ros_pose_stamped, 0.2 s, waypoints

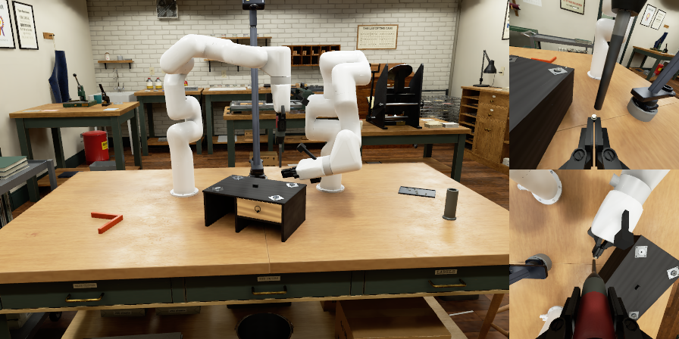R 260 81 336, 1 1 -100, 100 4 1, 36. L 273 109 145, -39 -88 -26, -92 35 17, 2. Camera 1756 -84 585, -96 4 -27, 5 100 -1
right_pose: {position: {x: 0.2600, y: 0.0813, z: 0.3360}, orientation: {x: -0.694, y: -0.720, z: -0.006, w: 0.002}}
right_gripper: {position: 0.0357}
left_pose: {position: {x: 0.2732, y: 0.1092, z: 0.1445}, orientation: {x: 0.492, y: -0.624, z: 0.284, w: 0.536}}
left_gripper: {position: 0.0019}

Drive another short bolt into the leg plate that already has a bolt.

right_pose: {position: {x: 0.2599, y: 0.0813, z: 0.3370}, orientation: {x: -0.694, y: -0.720, z: -0.006, w: 0.002}}
right_gripper: {position: 0.0000}
left_pose: {position: {x: 0.2713, y: 0.1030, z: 0.1487}, orientation: {x: 0.493, y: -0.631, z: 0.278, w: 0.531}}
left_gripper: {position: 0.0004}
